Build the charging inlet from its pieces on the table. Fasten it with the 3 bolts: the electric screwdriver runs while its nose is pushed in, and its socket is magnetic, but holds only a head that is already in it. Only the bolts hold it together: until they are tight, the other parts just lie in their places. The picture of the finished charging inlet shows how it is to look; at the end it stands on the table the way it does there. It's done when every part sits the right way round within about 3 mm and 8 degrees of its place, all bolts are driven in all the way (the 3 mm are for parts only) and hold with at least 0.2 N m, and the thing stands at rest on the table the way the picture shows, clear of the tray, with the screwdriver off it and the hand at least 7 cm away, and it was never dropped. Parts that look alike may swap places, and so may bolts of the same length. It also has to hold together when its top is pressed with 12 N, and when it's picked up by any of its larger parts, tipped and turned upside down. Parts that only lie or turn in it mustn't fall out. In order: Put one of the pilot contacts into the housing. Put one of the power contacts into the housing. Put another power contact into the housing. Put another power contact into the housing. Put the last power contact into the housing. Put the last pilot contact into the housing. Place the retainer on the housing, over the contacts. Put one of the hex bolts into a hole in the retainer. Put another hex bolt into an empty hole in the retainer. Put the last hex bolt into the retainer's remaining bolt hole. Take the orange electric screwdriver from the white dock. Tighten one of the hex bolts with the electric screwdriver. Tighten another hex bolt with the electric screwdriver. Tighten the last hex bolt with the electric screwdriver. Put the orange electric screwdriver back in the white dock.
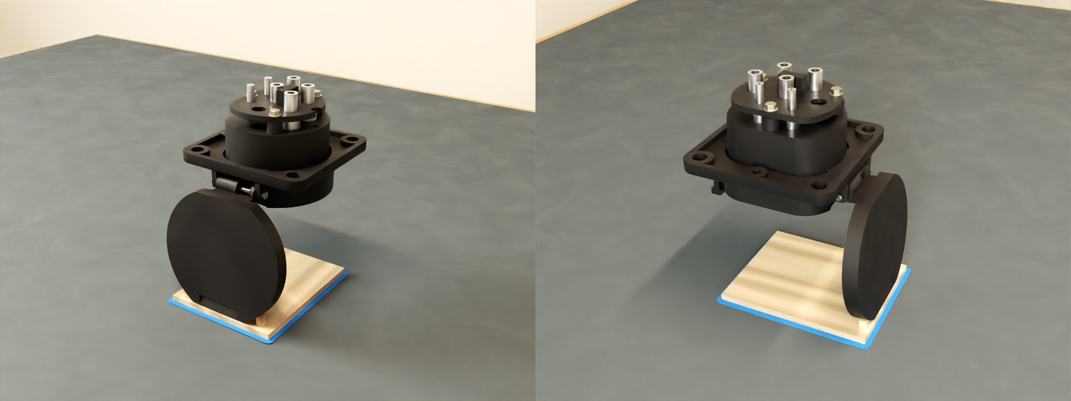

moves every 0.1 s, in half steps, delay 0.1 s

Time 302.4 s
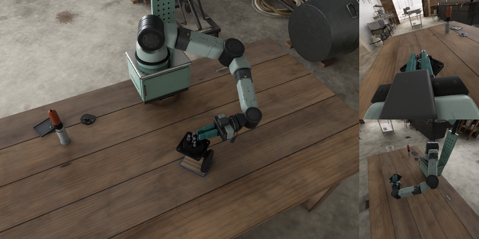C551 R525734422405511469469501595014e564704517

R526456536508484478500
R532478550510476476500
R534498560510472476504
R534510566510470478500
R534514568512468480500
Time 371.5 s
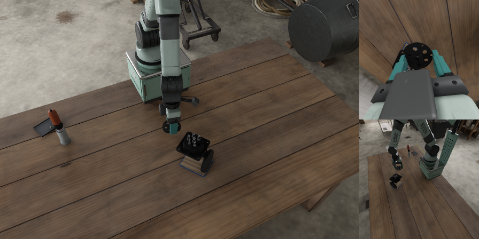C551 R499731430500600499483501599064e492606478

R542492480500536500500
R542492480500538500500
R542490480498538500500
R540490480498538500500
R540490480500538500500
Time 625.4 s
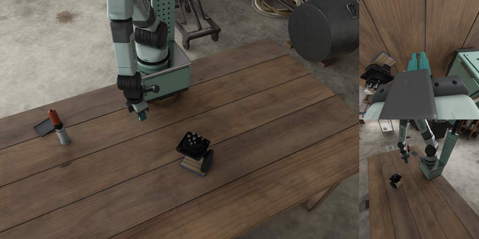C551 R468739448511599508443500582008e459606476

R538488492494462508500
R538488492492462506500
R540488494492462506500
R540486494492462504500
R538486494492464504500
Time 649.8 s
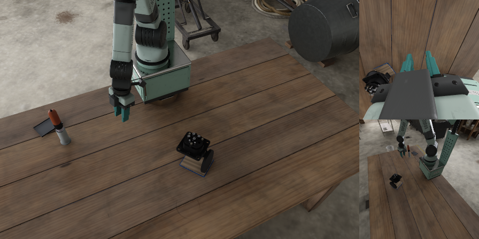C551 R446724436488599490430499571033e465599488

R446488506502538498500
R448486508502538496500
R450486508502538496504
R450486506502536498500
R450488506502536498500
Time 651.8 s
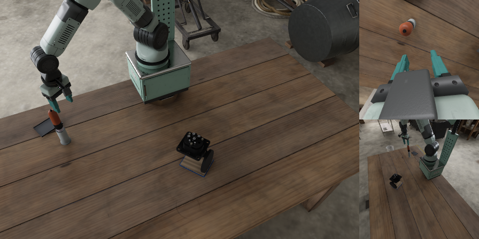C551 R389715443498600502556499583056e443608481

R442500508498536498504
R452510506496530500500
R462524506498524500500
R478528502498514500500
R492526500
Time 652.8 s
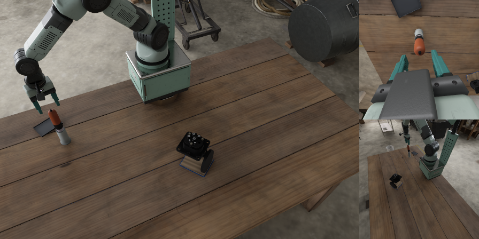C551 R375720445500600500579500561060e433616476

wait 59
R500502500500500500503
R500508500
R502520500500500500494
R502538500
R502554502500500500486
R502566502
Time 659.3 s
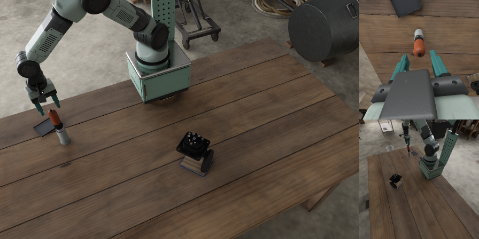C551 R375725445500600500579500561055e432617475

R502570500
R500564502
R498550502
R498536502
R498520500500500500503
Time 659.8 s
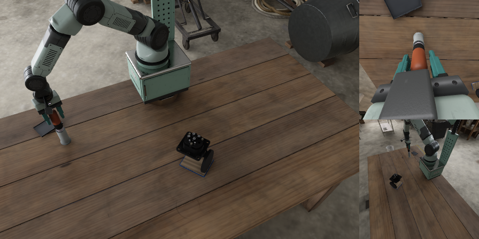C551 R375741445500600500579500561049e427625471

R498508500
R500502500
R500500500500500500496
R500500500500500500460
R500500500500500500460
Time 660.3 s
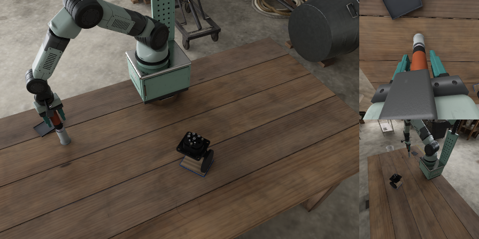C551 R375743445500600500579500561049e426626470

R500500500500500500465
hold
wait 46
R500492500
R500482500
R500460500
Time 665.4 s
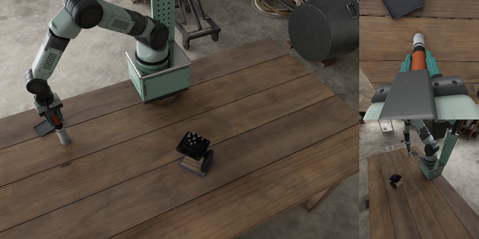C551 R375743445500600500579500561035e426626470

R500438500e520468520
R500422500
R500414498
R502406496
R506402494
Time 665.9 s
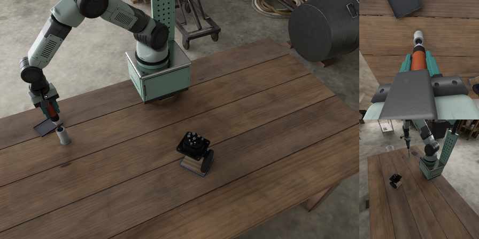C551 R375728445500600500579500561035e431618475

R524420488500488500500
R546448476500472500500
R562472468500462500500
R564482468502462500500
R564484466500462500500
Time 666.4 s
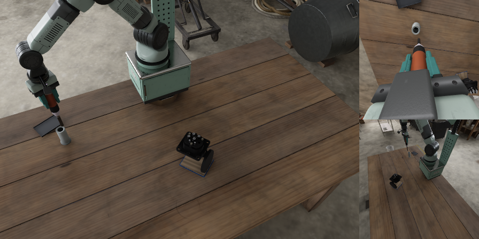C551 R383711441500600500568500573035e441610479

R566484466500462498500
R568484468500460500500
R570486470500462500500
R576486470500462500500
R582484470500462498500e526484516
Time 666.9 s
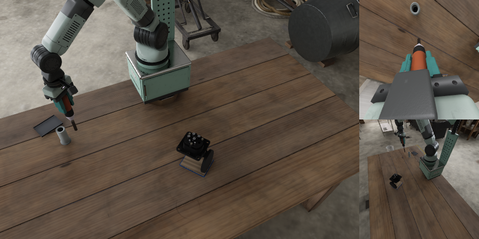C551 R401707432500600500539500592035e450605481

R590482470500460498500
R594484474500460500500
R602486476500462500500
R604488478500464500500
R608490478500464500500
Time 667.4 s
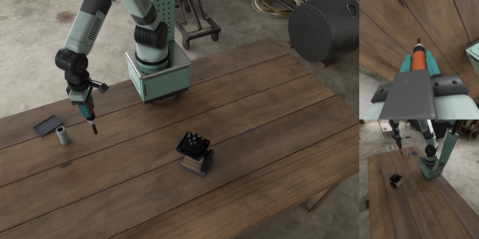C551 R424704425500600500505500600035e458601485

R608490480500466500500
R604492484500468498500
R608490484500468498500
R608490486500468500500
R614490486500464500500
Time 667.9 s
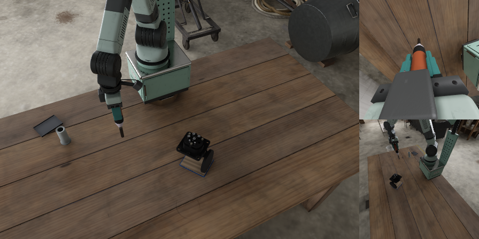C551 R452702421500600500474500597035e467599488

R610488486500462500500
R606486484500462500500
R602486486500462498500
R596486488500462498500
R592484490500462500500
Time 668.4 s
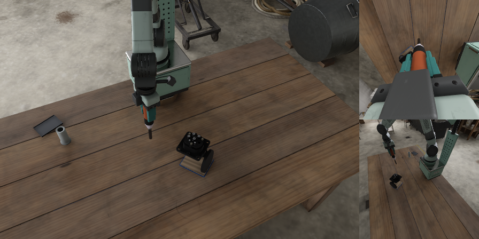C551 R480699417500600501444499583035e474599487

R586482492500462500500
R582484492500462500500
R580484492500460498500
R576484490500462498500e512510482
R574486492500462500500
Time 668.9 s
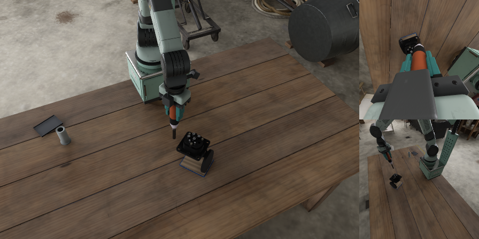C551 R502695415500600501419500558035e480600484

R562504492500468500500
R546528496500476500500
R524536496500488500500
R510532500
R502518498
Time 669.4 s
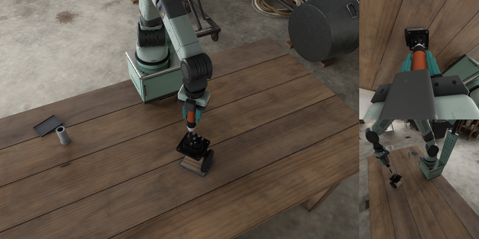C551 R516699413500600501407499536035e483604478

hold
hold
hold
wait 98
R502500504
R504504508498498500500
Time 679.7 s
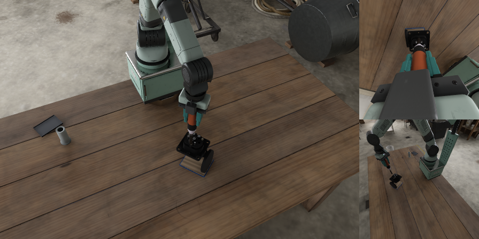C551 R517701413500600501407499536035e484605477

R506508510
R504510510
R504510506
R502508502
R502504500
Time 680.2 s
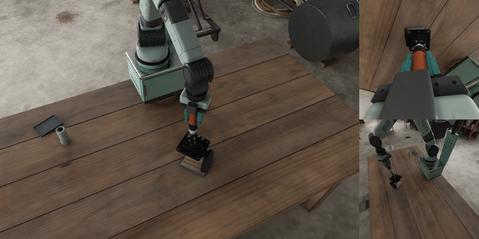C551 R518704415500600500406500535035e484604477

hold
R502500502
R502498504
R500498504
R496498502
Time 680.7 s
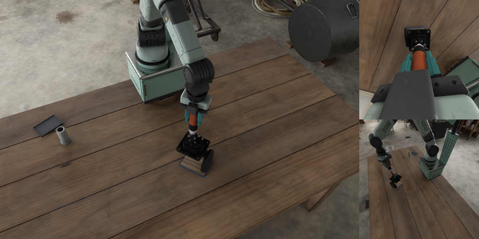C551 R518704415499600499406499535035e484604477

hold
R496498498
R498498496
R500498494
R502498496
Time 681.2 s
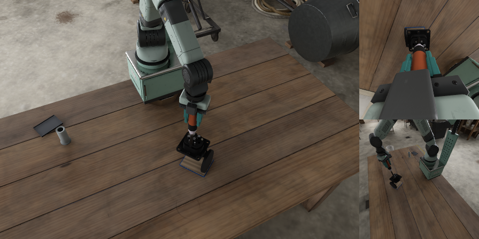C551 R517704415500600500406500535035e484604477

R504498498
R504498500
R504498502
R502498502
R498498502
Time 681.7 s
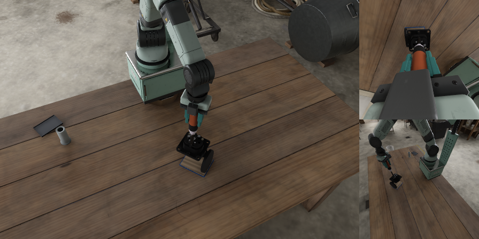C551 R518704415499600500406499535035e485605477

hold
hold
hold
hold
hold
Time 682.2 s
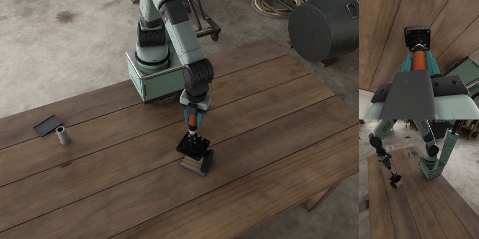C551 R518704415500600500406500535035e484604477

hold
hold
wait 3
R500504500
R500508500
R500512500
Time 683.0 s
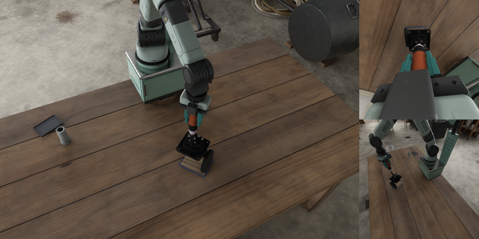C551 R518705415499600500406499535035e484605477

R500514500
R500510500
hold
R500508500
R500510500
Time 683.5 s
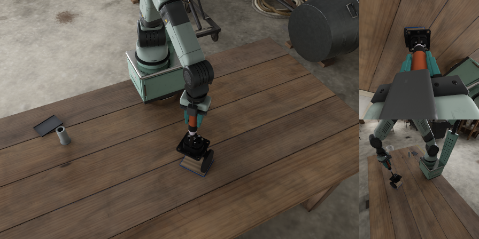C551 R518706415499600500406499535035e484605476

hold
R500510500
hold
R500510500
hold
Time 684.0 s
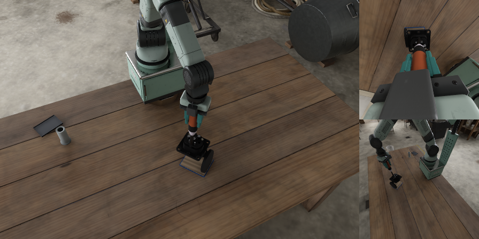C551 R518706415499600500406499535035e485605476

R500512500
hold
hold
hold
hold
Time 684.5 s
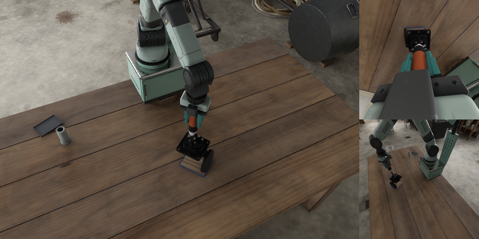C551 R518706415499600500406499535035e485605476

hold
hold
hold
R500510500
hold
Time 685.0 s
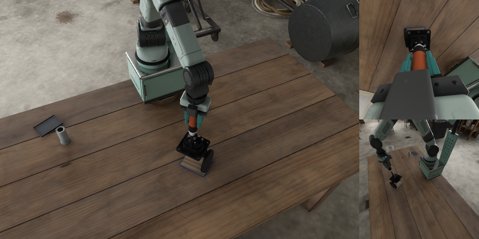C551 R518706415499600500406499535035e485605476

R500512500
hold
hold
R500510500
hold
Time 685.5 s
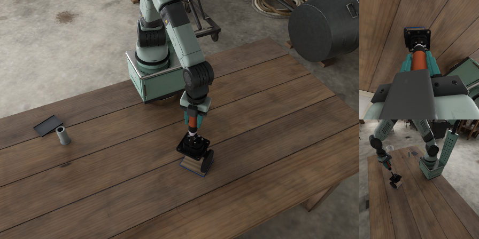C551 R518706415499600500406499535035e485605476

hold
R500510500
hold
R500512500
hold
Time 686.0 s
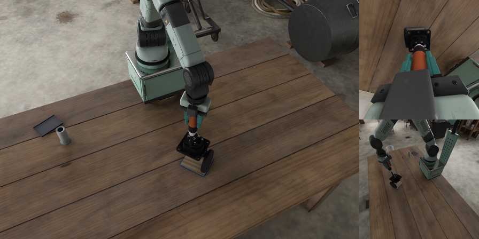C551 R518707415499600500406499535035e485605476

hold
hold
hold
hold
hold
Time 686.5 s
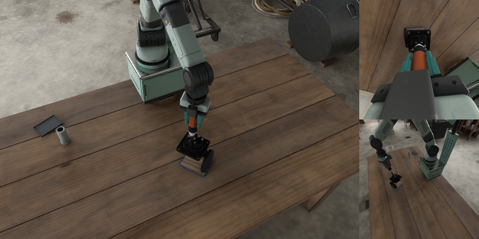C551 R518707415499600500406499535035e485605476

hold
hold
Re548498518
hold
R502510502
hold
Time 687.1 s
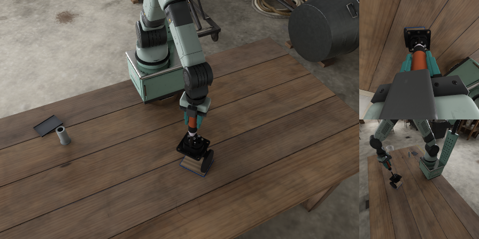C551 R518707415499600500406499535035e491605478

hold
hold
hold
hold
hold
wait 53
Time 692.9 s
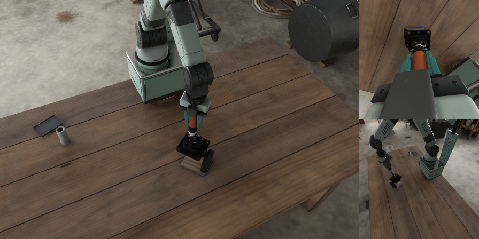C551 R518707415499600500406499535035e491605478

hold
hold
hold
hold
hold
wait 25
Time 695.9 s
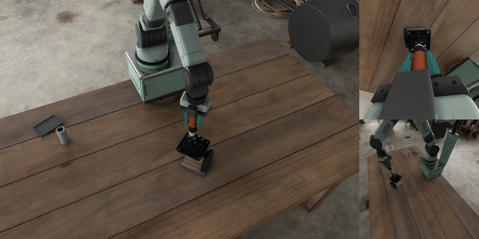C551 R518707415499600500406499535035e491605478

hold
hold
hold
hold
hold
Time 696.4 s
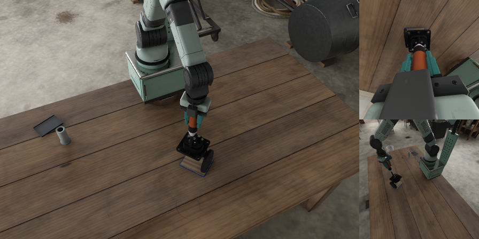C551 R518707415499600500406499535035e491605478

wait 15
R500508500
R500502500
R500494500
R500482500
R506474504
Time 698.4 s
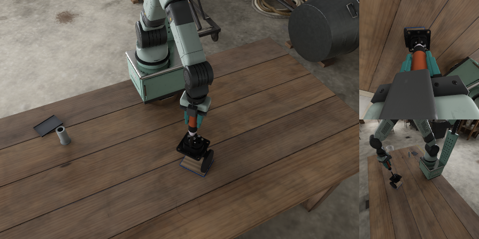C551 R518706415499600500406499535035e490605479

R524468512
R540476520
R548488524
R544498522
R532512516
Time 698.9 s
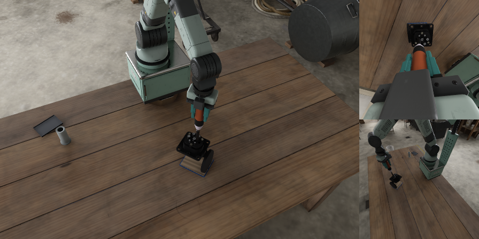C551 R525701418499600500406500535035e492603482

R516518506
R504516500
R500508500
R498504498
R500500496
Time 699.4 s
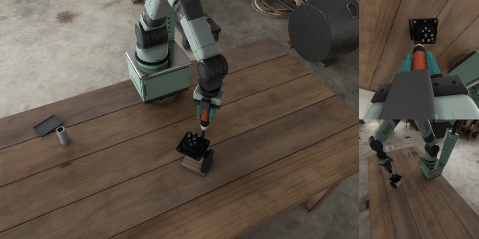C551 R529704420500600500406500535035e494604481

R502500496
R504500498
R506500502
hold
R502498504
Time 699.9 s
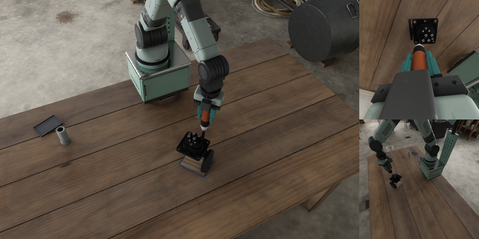C551 R529704420499600501406499535035e495604481

R500498504
R496498504
R496498502
R496500498
R498500496
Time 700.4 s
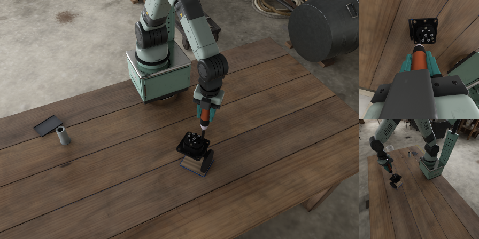C551 R529704421499600499406500535035e494604482

R500500496
hold
R502500500
R502500502
hold
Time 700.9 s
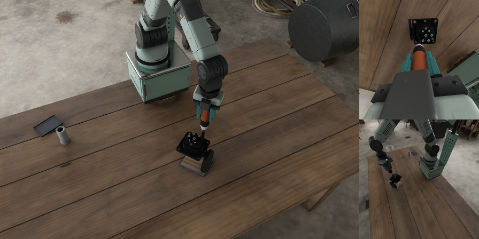C551 R529705420499600500406499535035e494604481

hold
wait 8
R500504500
R500508500
R500510500
hold
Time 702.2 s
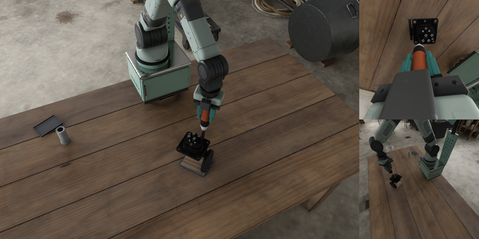C551 R529705420499600500406499535035e495604481

R500508500
hold
R500510500
hold
hold
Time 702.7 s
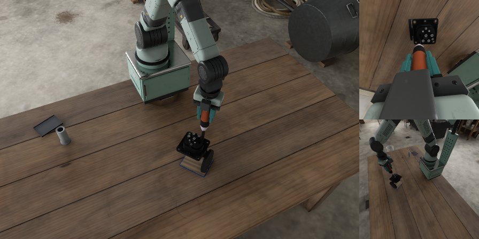C551 R529706420499600500406499535035e495604481

R500510502
hold
hold
R500510500
hold
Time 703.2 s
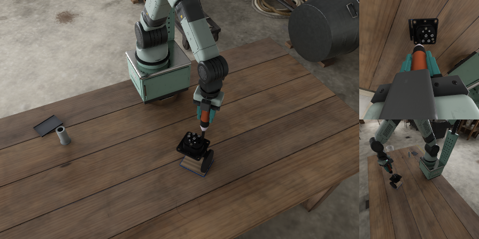C551 R529706420499600500406499535035e495604481

R500510500
hold
hold
R500510502
hold
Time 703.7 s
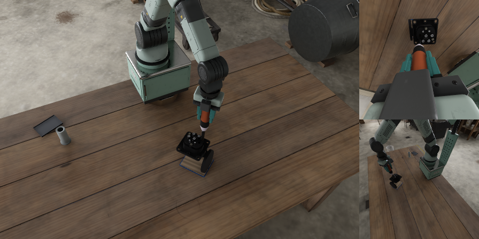C551 R529706420499600500406499535035e495605481

R500512500
R500510500
hold
hold
R500510502
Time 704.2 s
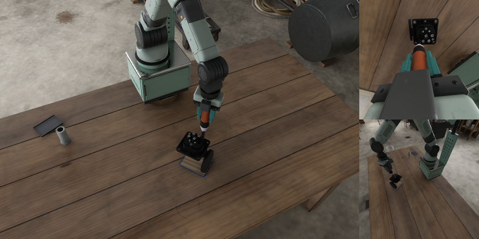C551 R529706420499600500406499535035e495605481

hold
R500510500
R500510500
hold
hold
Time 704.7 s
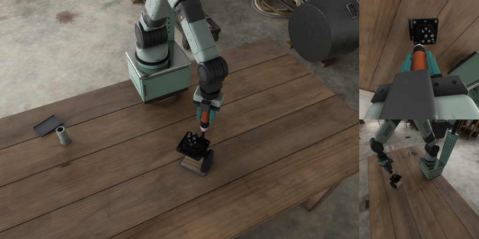C551 R529707420499600500406499535035e495605481

R500510500
hold
R500510502
R500510502
hold
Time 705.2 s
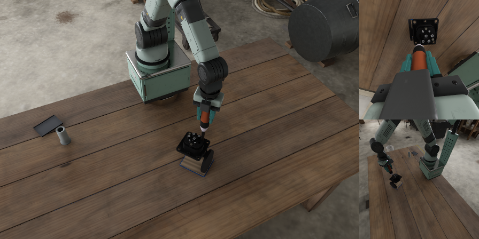C551 R529707420499600500406499535035e495605480

R500510500
hold
hold
hold
hold
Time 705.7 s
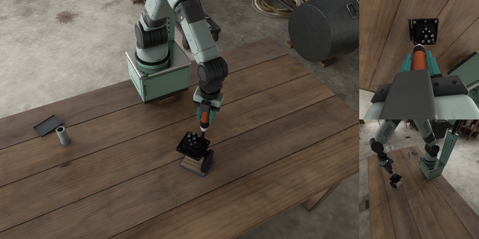C551 R529707420499600500406499535035e495605480

hold
Re526502508
hold
R502510502
hold
hold
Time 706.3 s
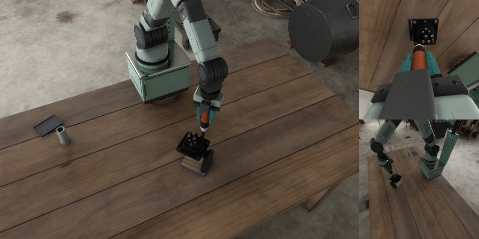C551 R529707420499600500406499535035e498605482

hold
hold
hold
hold
hold
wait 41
